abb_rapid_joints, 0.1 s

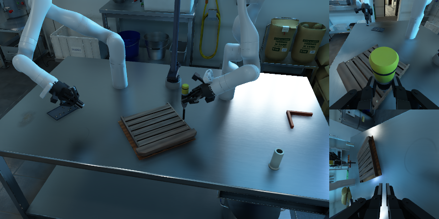R joints -59 53 -37 93 -16 68 47, 463 -396 138, 0 77 -64, 18 -63 -75, 8. L joints -2 31 7 120 -61 69 -28, 393 129 191, -11 -80 -58, -99 15 -1, 31. Camera 1415 218 914, -78 -15 -61, -19 98 0
T_ROB_R: MoveAbsJ [-58.6,52.8,-36.7,93.1,-15.9,67.6,47.5], vmax, fine, tool0;
T_ROB_R: g_MoveTo 7.7;
T_ROB_L: MoveAbsJ [-2.4,31.1,6.8,120.0,-60.5,69.0,-28.4], vmax, fine, tool0;
T_ROB_L: g_MoveTo 31.4;

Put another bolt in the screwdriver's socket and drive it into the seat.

T_ROB_R: MoveAbsJ [-57.3,50.0,-33.3,94.2,-16.3,67.1,40.5], vmax, fine, tool0;
T_ROB_R: g_MoveTo 8.8;
T_ROB_L: MoveAbsJ [-2.4,31.1,6.8,119.9,-60.5,69.0,-28.4], vmax, fine, tool0;
T_ROB_L: g_MoveTo 0.4;
